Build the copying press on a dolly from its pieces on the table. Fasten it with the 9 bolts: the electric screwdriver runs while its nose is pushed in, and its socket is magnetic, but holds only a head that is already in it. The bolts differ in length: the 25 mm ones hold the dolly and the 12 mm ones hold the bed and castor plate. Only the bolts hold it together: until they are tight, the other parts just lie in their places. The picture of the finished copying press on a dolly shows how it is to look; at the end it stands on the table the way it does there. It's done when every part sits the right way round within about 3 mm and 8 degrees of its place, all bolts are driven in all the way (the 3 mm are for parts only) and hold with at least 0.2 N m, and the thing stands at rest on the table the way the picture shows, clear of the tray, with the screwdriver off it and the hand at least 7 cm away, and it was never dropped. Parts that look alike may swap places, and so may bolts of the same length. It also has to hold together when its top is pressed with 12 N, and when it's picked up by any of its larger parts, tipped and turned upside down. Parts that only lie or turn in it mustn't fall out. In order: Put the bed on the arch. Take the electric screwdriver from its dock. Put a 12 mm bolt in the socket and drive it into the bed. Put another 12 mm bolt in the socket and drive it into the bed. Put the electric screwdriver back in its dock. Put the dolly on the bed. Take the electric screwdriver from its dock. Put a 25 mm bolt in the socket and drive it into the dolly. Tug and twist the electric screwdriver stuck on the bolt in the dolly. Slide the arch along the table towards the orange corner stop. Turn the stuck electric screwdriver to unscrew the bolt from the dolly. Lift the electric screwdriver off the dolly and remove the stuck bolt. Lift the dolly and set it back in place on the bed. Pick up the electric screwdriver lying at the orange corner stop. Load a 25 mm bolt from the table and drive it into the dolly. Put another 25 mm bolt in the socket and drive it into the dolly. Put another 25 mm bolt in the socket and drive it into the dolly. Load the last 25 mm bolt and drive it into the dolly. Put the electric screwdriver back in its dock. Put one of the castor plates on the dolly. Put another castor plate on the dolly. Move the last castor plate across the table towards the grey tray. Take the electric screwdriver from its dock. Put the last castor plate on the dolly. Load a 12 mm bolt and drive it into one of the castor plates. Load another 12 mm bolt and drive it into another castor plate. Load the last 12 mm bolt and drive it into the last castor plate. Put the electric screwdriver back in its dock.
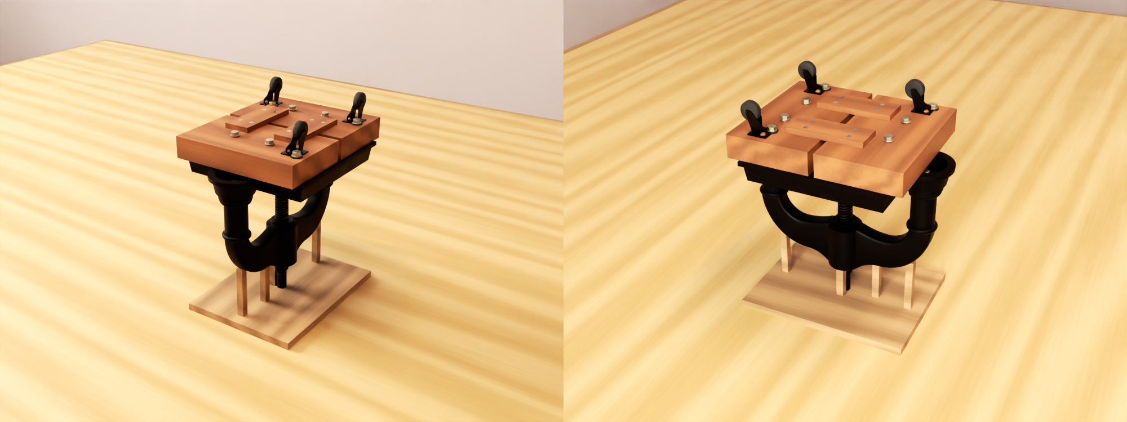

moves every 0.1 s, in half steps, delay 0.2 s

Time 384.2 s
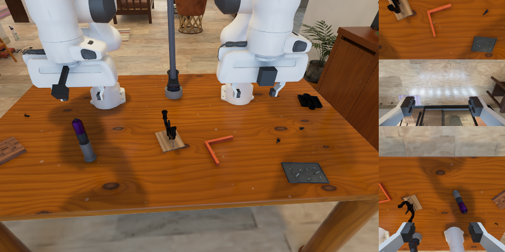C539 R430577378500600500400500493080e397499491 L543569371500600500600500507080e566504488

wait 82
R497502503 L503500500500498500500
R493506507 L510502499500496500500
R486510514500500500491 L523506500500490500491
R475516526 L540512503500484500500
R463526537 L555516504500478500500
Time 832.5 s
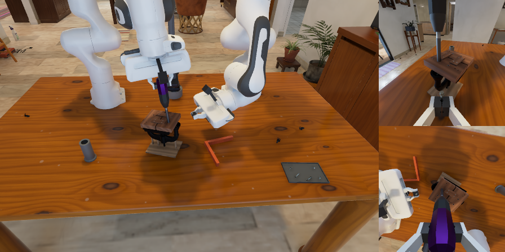C539 R479586412510599501404510474032e402498501 L505625425409521463463500593001e564504488

hold
hold
hold
hold
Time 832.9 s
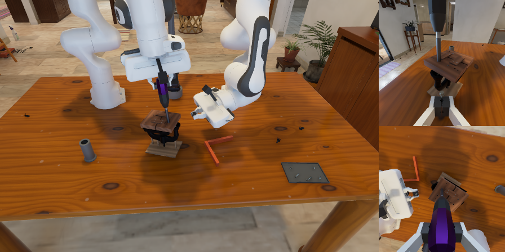C539 R479586412510600501404510474032e402498501 L505625425409521463463500593001e564504488

hold
hold
hold
hold
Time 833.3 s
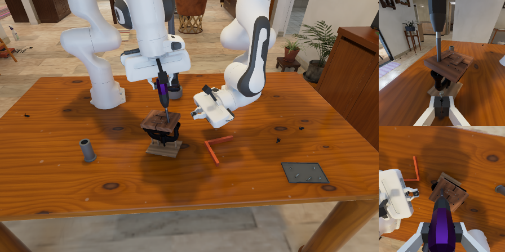C539 R479586412510599501404510474032e402498501 L505625425409521463463500593001e564504488

hold
hold
hold
hold
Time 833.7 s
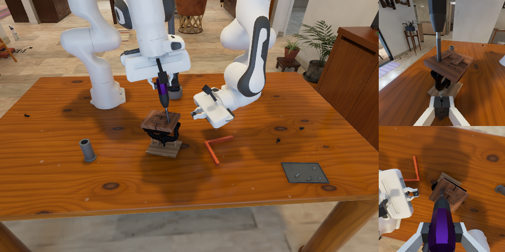C539 R479586412510599501404510474032e402498501 L505625425409521463463500593001e564504488

hold
hold
hold
hold
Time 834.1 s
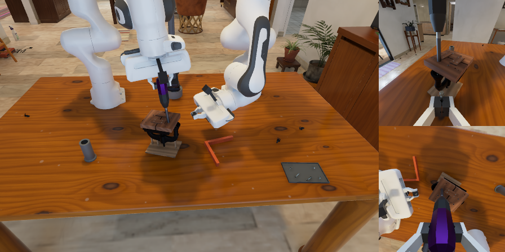C539 R479586412510600501404510474032e402498501 L505625425409521463463500593001e564504488

hold
hold
hold
hold
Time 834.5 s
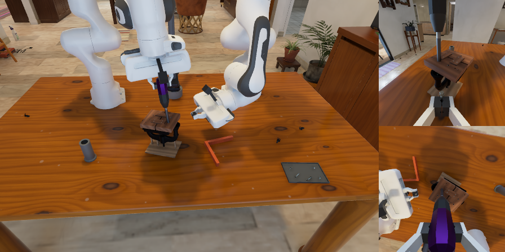C539 R479586413509600501404509474032e402498501 L505625425409521463463500593001e564504488

hold
hold
hold
hold
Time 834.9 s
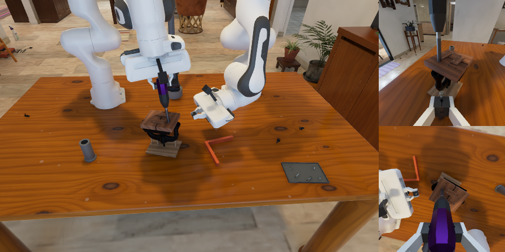C539 R479586412510599501404510474032e402498501 L505625425409521463463500593001e564504488

hold
hold
hold
hold
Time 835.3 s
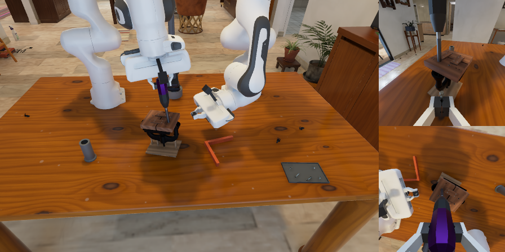C539 R479586412510600501404510474032e402498501 L505625425409521463463500593001e564504488

hold
R501492499500500500500
R504494499
R506494497503500500500
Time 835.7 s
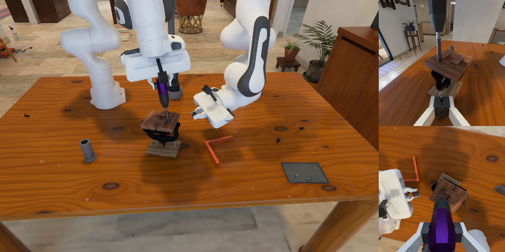C539 R479586412510600501404509474032e402498501 L505625425409521463463500593001e564504488

R506494497503500500500
R503494497
R504494499501500501500
R506494497
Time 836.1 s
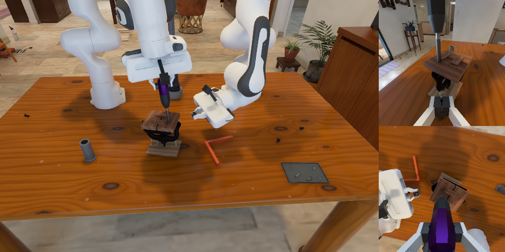C539 R480586412509600502404509474032e403499499 L505625425409521463463500593001e564504488

R504494496501500501500
R504494496501500501500
R506494497501500501500
R506496497501500501500
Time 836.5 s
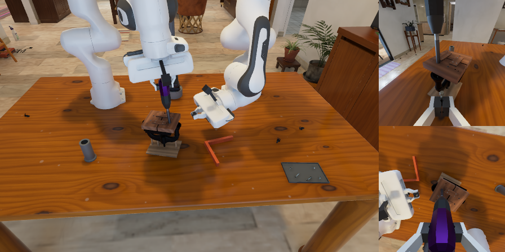C539 R481587411508600502404508474032e403499497 L505625425409521463463500593001e564504488

R506496497501500501500
R504496496501500501500
R503496497
R501496499501500501500
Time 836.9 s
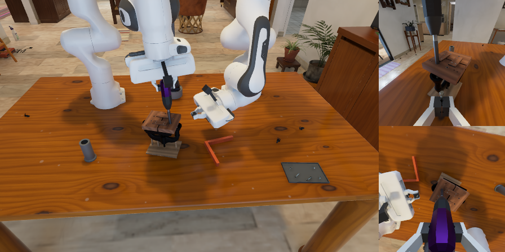C539 R483587410506600503404507475032e404499495 L505625425409521463463500593001e564504488

R503496500
R503496500501500501500
R501496499
R500498497
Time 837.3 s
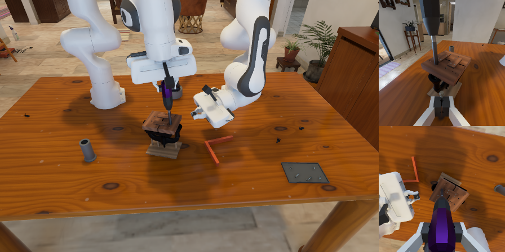C539 R483587410505600504403506475032e405500494 L505625425409521463463500593001e564504488

R499498499
hold
hold
hold
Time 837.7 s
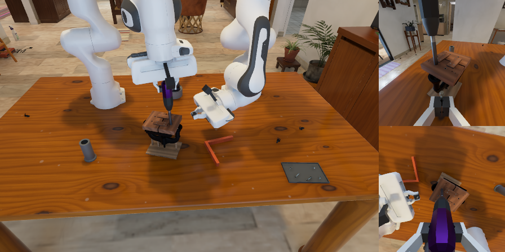C539 R483587410505600504403506475032e405500494 L505625425409521463463500593001e564504488

hold
hold
hold
hold
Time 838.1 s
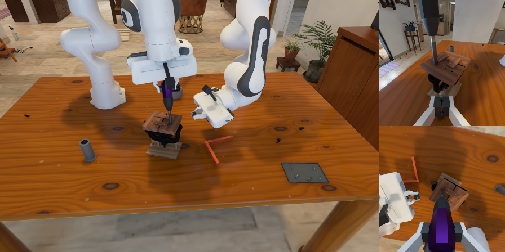C539 R483587410505600504403506475032e405500494 L505625425409521463463500593001e564504488

hold
hold
hold
hold
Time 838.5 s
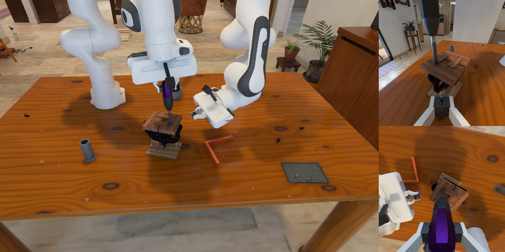C539 R483587410505600504403506475032e405500494 L505625425409521463463500593001e564504488

hold
hold
hold
hold
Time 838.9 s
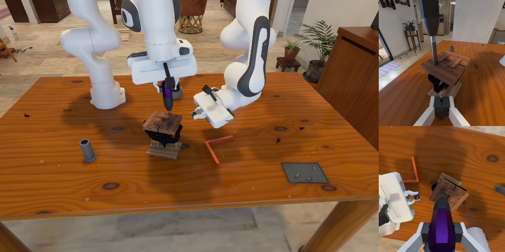C539 R483587410505600504403506475032e405500494 L505625425409521463463500593001e564504488

hold
hold
hold
hold
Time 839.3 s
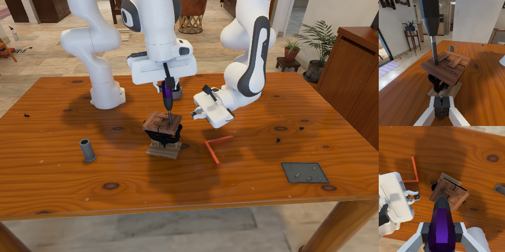C539 R483587410505600504403506475032e405500494 L505625425409521463463500593001e564504488

hold
hold
hold
hold
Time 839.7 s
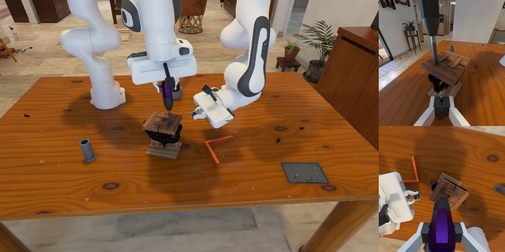C539 R483587410505600504403506475032e405500494 L505625425409521463463500593001e564504488

hold
hold
hold
hold
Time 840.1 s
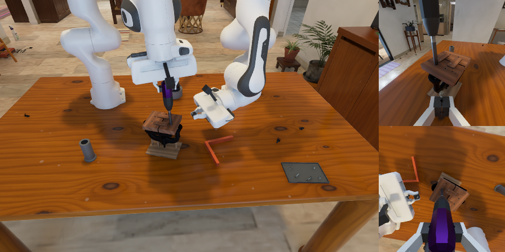C539 R483587410505600504403506475032e405500494 L505625425409521463463500593001e564504488

hold
hold
hold
hold
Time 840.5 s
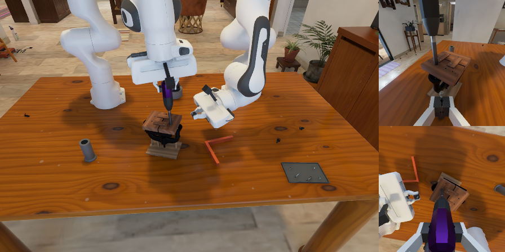C539 R483587410505600504403506475032e405500494 L505625425409521463463500593001e564504488

hold
hold
hold
hold
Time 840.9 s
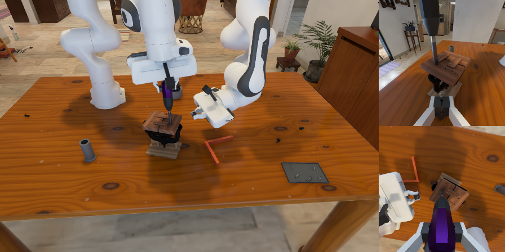C539 R483587410505600504403506475032e405500494 L505625425409521463463500593001e564504488

hold
hold
hold
hold
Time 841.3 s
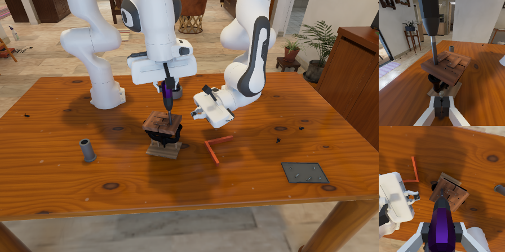C539 R483587410505600504403506475032e405500494 L505625425409521463463500593001e564504488

hold
hold
hold
hold
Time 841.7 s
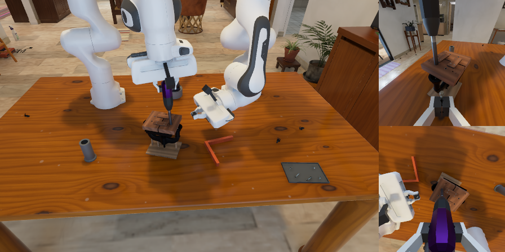C539 R483587410505600504403506475032e405500494 L505625425409521463463500593001e564504488

hold
hold
hold
hold
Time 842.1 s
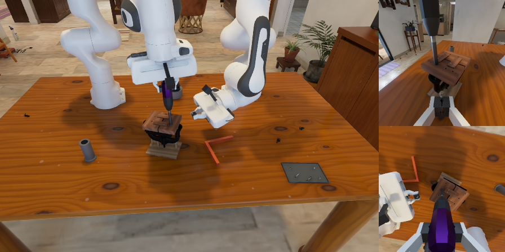C539 R483587410505600504403506475032e405500494 L505625425409521463463500593001e564504488

hold
hold
hold
hold
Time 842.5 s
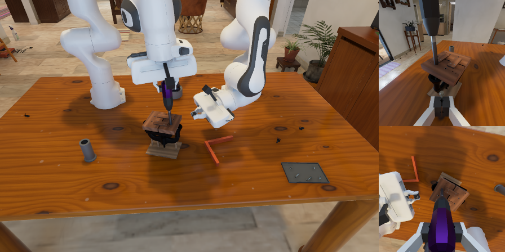C539 R483587410505600505403506475032e405500494 L505625425409521463463500593001e564504488

hold
hold
hold
hold
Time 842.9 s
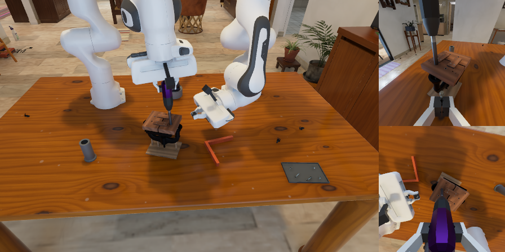C539 R483587410505600504403506475032e405500494 L505625425409521463463500593001e564504488

hold
hold
hold
hold
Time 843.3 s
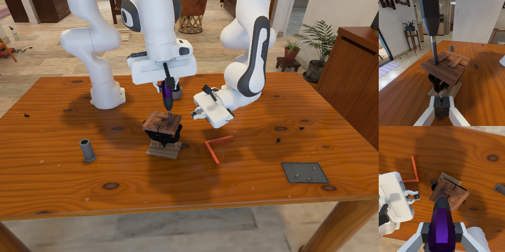C539 R483587410505600504403506475032e405500494 L505625425409521463463500593001e564504488

hold
hold
R500498500500500500490
R500498500501500499490
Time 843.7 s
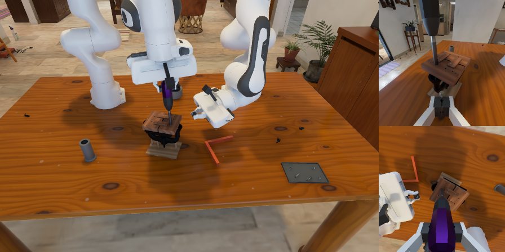C539 R483587410505600504403506475031e405500494 L505625425409521463463500593001e564504488

R500498500500500500490
R500498500501500499490
hold
hold
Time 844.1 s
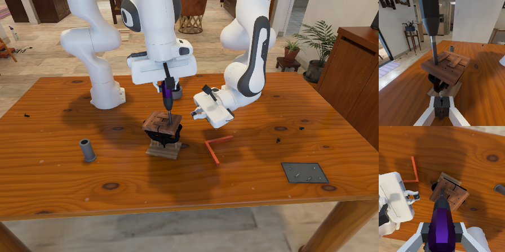C539 R483587410505600504403506475032e405500494 L505625425409521463463500593001e564504488

hold
hold
hold
hold
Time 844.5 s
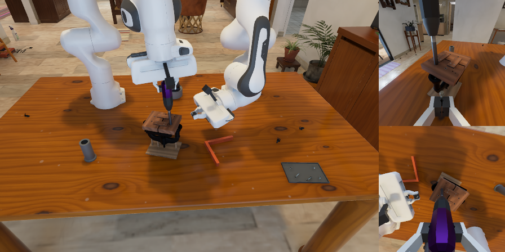C539 R483587410505600504403506475032e405500494 L505625425409521463463500593001e564504488

hold
hold
hold
hold
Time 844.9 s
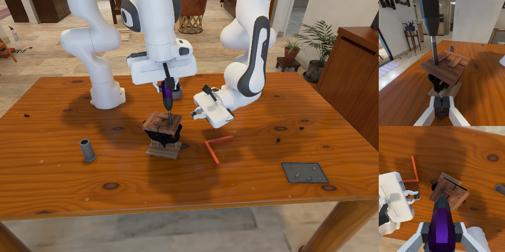C539 R483587410505600505403506475032e405500494 L505625425409521463463500593001e564504488

hold
hold
hold
hold
